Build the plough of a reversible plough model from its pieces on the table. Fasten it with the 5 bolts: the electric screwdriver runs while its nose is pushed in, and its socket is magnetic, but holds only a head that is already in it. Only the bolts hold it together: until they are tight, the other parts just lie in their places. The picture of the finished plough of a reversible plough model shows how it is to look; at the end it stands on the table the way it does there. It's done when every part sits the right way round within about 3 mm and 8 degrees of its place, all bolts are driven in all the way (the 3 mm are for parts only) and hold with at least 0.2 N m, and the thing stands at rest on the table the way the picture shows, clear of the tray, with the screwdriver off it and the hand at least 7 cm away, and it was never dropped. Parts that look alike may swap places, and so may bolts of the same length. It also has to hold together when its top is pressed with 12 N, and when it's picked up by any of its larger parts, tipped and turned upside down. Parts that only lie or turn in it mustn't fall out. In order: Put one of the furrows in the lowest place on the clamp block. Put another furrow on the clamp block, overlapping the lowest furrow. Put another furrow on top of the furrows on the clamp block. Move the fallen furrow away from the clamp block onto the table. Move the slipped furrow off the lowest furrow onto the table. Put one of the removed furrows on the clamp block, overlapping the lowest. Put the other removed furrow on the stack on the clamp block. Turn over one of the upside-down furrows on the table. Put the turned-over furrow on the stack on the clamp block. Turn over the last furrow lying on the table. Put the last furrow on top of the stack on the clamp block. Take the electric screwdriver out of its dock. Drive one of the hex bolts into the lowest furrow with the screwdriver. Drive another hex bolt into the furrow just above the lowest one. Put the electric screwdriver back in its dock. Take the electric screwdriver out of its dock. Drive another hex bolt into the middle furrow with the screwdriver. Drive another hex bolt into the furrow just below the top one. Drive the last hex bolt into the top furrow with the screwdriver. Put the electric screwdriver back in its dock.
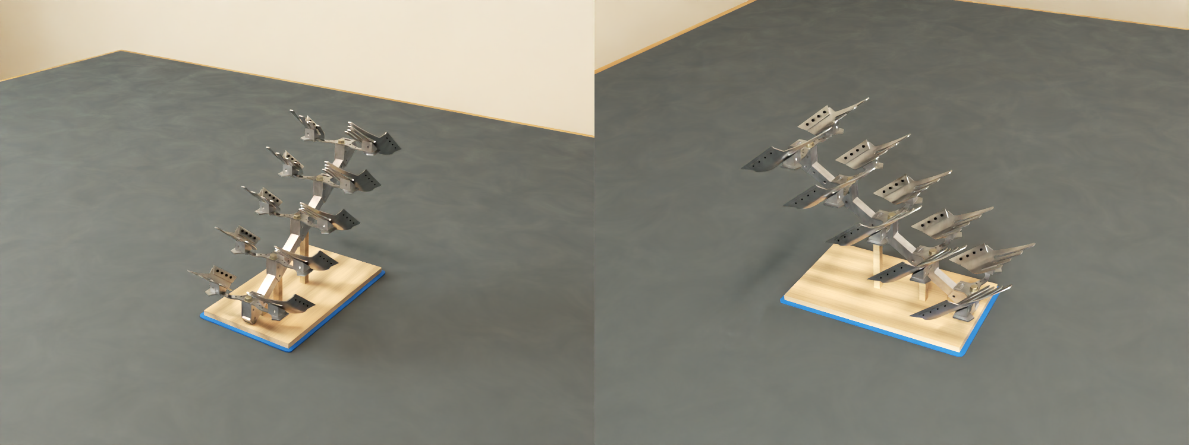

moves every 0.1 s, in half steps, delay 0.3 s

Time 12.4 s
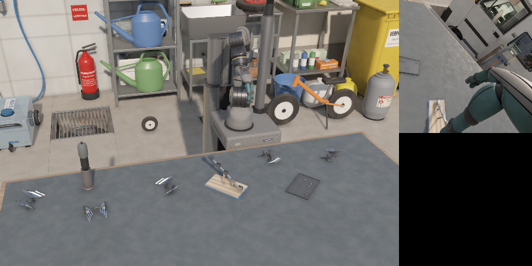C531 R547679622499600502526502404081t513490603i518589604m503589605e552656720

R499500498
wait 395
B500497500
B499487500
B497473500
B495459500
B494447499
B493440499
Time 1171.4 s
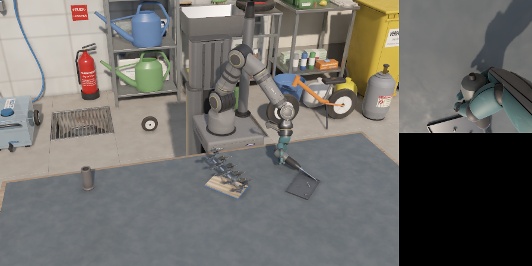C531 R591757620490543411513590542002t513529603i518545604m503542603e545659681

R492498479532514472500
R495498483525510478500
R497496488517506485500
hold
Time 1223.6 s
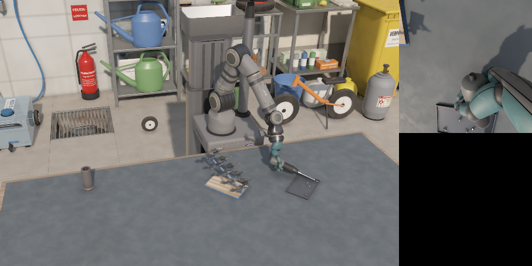C531 R588757608522530407493595529001t513530603i518544604m504542603e542659680

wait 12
R499498498
hold
R501498498
R503500497
R503500497
hold
R501498498
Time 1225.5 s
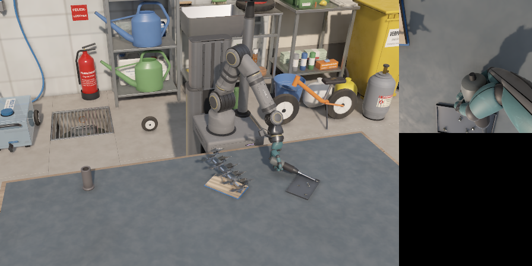C531 R588757608522530407493595529001t513530603i518544604m504542603e542659680

hold
hold
hold
hold
hold
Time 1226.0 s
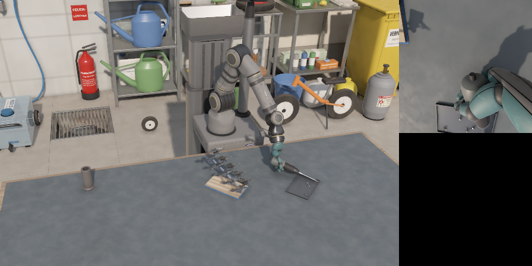C531 R588757608522530407493595529001t513530603i518544604m504542603e543659680

hold
hold
hold
hold
hold
hold
hold
hold
hold
R499500498t500503499
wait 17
R499498498
R501498498
hold
R503498497
hold
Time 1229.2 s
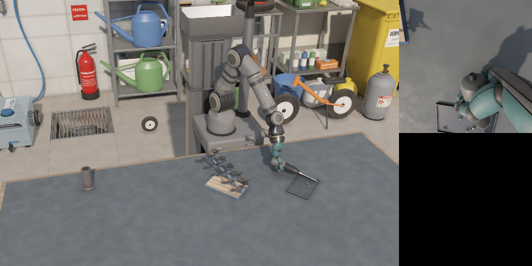C531 R588757607522530407493595529001t513530603i518544604m504542603e543659680

R503500497
R500498500
R498500501
hold
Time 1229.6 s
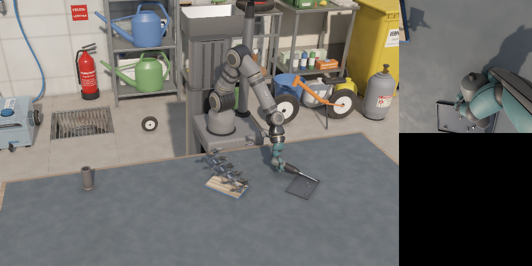C531 R589757607522530407493595529001t513530603i518544604m504541603e543659679

hold
hold
hold
hold
hold
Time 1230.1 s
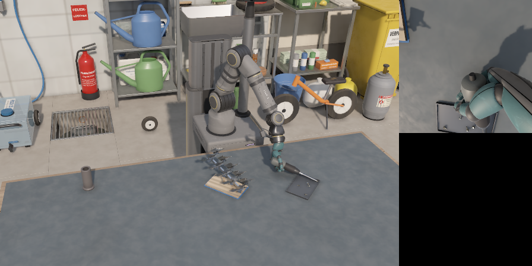C531 R589757607522530407493595529001t513530603i518544604m504541603e543659679

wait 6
Rt500504500m500496498
R498498499
R496498499t500504499
R492494500
R492490500498500501500
R492482500494498502500t501504499
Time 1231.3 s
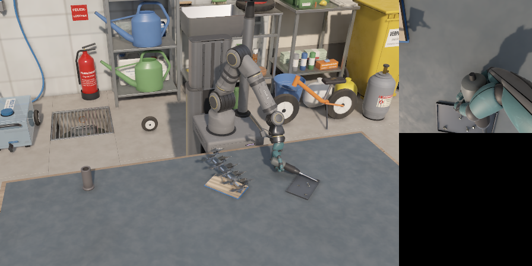C531 R589757607522530407493595529001t513529603i518544604m504541603e543659679

R496476495487494504500
R499472488479490508500
R502472485474490509500
R504476484475490507500
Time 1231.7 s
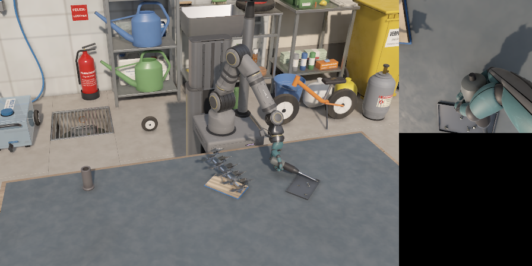C531 R588756607522530407492596528001t513530603i518544604m504542603e542659680

R505482488481492505500
hold
R501494496494498502500
hold
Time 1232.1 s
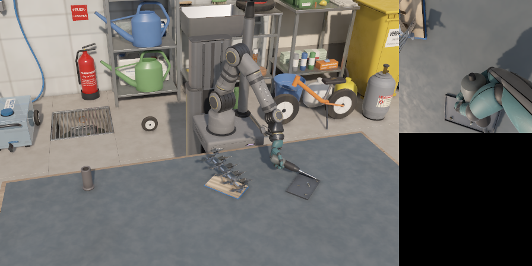C531 R588751605526519405486598516001t513530603i518544604m504542603e542659682

R498498501
hold
hold
hold
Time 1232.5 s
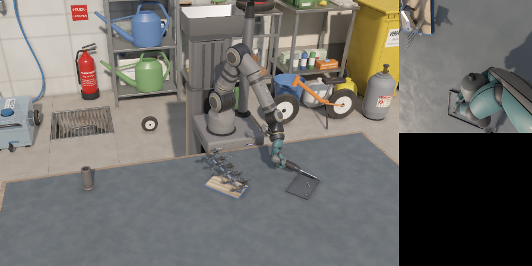C531 R589750604527515405485598511001t513530603i518544604m504542603e543659682

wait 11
Rt502504499
hold
hold
hold
hold
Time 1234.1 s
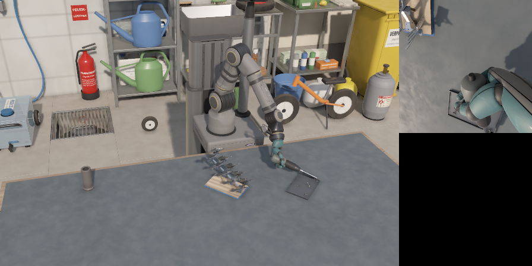C531 R589750604527514405485598510001t513530603i518544604m504541603e543659682

hold
hold
hold
Rt501503500
hold
hold
Rt501505499
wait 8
R497502497501498498500
R495506495501494498500
R492512492503492497500
R489518491505488496500
R490522493
R491522496503492497500
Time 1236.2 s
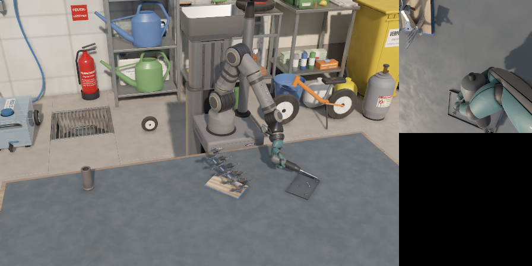C531 R588750604528514405485598510001t513529603i518544604m504542603e543659682

R496516499
R498510499
hold
hold
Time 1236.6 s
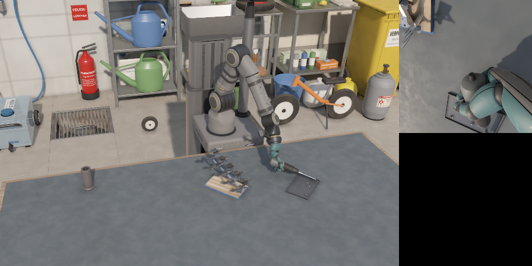C531 R587754603533516407486598512001t513529603i518544604m504542603e543659680

hold
R500498500
hold
hold
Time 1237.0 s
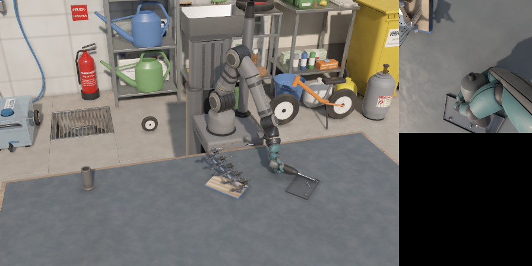C531 R587755603535516408486598512001t513529603i518544604m504542603e543660679

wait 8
R500500500
hold
R498502501
R498502499
hold
hold
hold
hold
